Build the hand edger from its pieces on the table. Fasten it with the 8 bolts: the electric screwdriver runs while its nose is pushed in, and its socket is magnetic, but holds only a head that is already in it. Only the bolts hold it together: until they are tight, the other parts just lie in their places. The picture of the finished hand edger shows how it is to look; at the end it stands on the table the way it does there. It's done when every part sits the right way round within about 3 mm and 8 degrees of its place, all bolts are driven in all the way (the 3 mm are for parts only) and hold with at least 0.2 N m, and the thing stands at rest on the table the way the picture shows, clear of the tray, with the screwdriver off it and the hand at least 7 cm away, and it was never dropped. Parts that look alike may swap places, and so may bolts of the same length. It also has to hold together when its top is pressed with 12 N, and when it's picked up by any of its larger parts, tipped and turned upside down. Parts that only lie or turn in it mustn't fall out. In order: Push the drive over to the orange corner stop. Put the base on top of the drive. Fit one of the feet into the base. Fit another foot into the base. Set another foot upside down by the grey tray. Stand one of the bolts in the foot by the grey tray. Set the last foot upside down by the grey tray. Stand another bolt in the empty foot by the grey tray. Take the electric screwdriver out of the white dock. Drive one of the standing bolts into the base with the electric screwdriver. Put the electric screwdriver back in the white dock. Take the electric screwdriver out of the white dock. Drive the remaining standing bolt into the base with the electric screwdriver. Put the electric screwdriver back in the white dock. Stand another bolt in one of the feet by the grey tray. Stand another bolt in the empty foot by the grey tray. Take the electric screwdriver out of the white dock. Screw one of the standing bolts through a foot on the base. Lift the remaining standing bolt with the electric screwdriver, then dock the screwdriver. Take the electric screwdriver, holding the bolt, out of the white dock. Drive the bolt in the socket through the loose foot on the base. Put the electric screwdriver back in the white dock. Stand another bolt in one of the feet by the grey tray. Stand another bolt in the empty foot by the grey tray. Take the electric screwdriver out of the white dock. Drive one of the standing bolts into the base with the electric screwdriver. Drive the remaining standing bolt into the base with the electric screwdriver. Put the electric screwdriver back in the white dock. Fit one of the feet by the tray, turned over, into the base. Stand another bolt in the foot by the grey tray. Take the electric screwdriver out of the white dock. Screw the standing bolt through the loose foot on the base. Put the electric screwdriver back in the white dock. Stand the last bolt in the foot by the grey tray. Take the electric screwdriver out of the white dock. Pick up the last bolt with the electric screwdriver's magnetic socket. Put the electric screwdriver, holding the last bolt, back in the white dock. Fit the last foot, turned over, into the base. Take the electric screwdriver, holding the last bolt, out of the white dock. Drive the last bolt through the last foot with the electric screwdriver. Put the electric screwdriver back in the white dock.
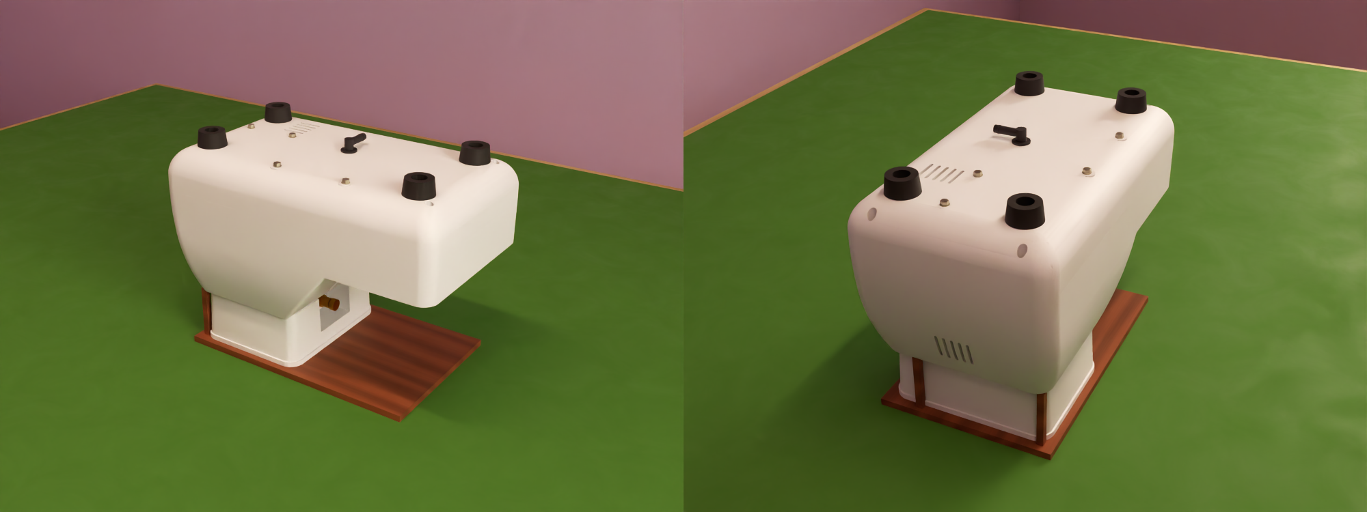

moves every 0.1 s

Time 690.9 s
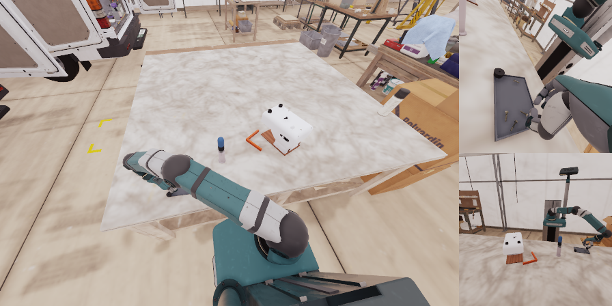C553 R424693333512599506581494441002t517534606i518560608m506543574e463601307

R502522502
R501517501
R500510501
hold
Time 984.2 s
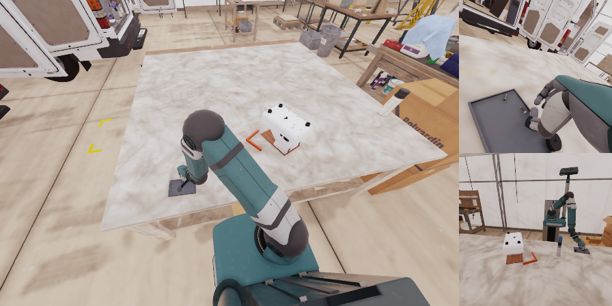C553 R434695349470595496448487584001t518535604i518559606m506543570e485565313

R503504498491513509500m500500497
R503505498490513509500t500502500i500497500m500500497
R503505499491513509500m500500497
R502504499491512509500t500503499i500497499m500500497
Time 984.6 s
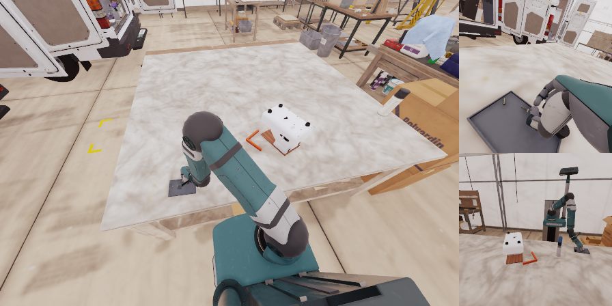C553 R434697348456589490467494594000t518538605i519556606m506543566e484567315

R502504499493510508500t500502500i500498500
R502506499495507505500t500503500i500498500m500501498
R500506499497504503500t500503500i500498500
R498506499t500503499i500497499m500501499
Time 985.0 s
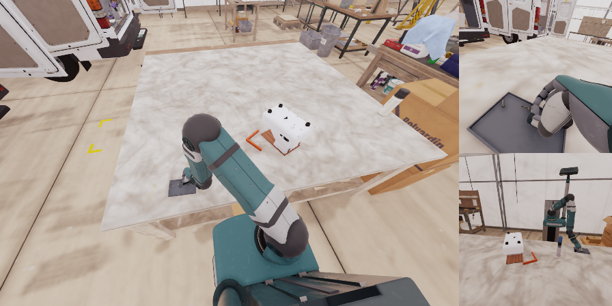C553 R434698348448584488477499597000t518540604i519554606m506544564e483570316

R496505499m500501499
R494503500500499500500t500503499i500497499
R493501499
R492500498500498500500
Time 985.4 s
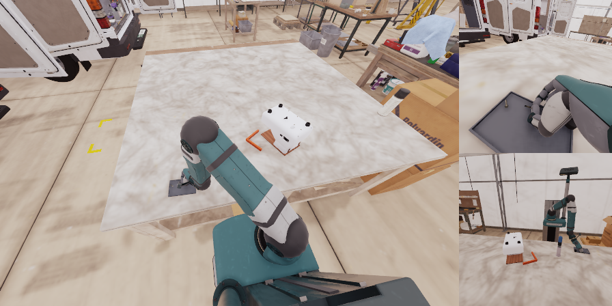C553 R432700347447584487477500597000t518542605i519553606m506545563e482572316

R494497498t501503499i501497499
R497492500500499499500
R499489501501497497500
R500490501503494494500i500496499
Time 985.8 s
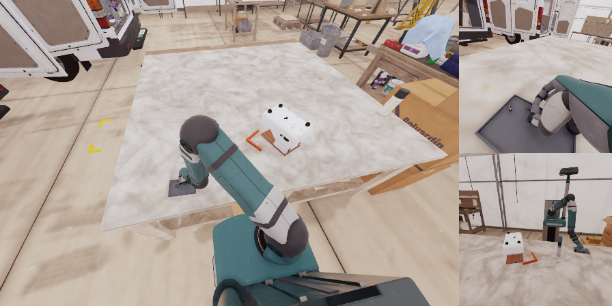C553 R430698347449585487474500597000t518542605i520553606m506545563e482569314

R500491502505492492500
R500491503506489490500t500504498
R500491503506488489500
R501491502506487488500
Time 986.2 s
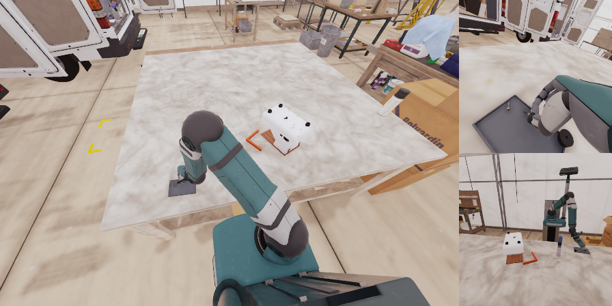C553 R431694348464592487459497591000t518541605i519552607m506545563e485564312

R501490502506487488500
R501490502506487489500
R500491502506487489500
R500491502505487490500
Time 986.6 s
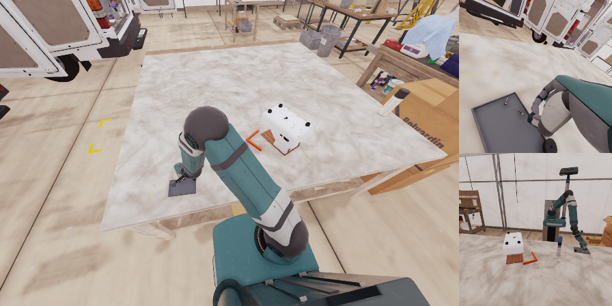C553 R432690349483598491441497581000t518541605i519552607m506545563e488560310

R500492502504489491500
R500495501503492493500
R500498501502495496500
hold
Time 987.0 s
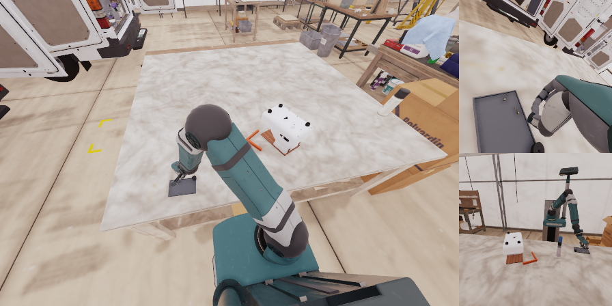C553 R432688350493600494432500573000t518541605i519552607m506545563e489558309

R500499500
hold
hold
hold
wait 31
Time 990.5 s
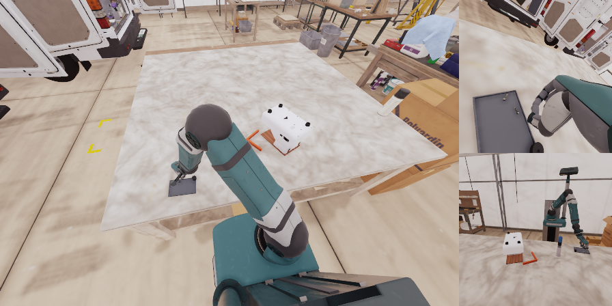C553 R432688350494600494431500573000t518541605i519552607m506545563e489558308

R498504498501500502500t501503499i501498499m500500502
R496509496503499504500t500500499i500501500m500500504
R495514494504499506500t500492502i499508501m500500507
R494518492505499508500t500494501i499504501m500498508
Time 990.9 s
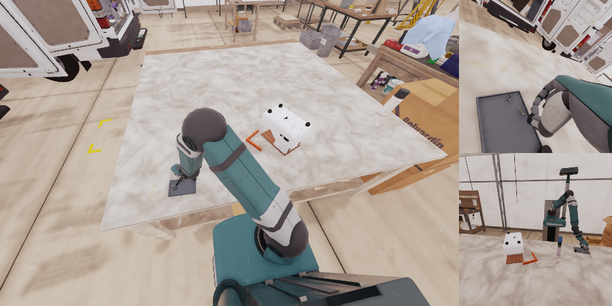C553 R430692348487599499431492572000t518538606i519557607m506544568e487561309

R495517493504500507500t500490501i499509501m500499507
R497515495503500505500t500494500i499506500m500499504
R498513497502500503500m500500502
R498512499m500500501
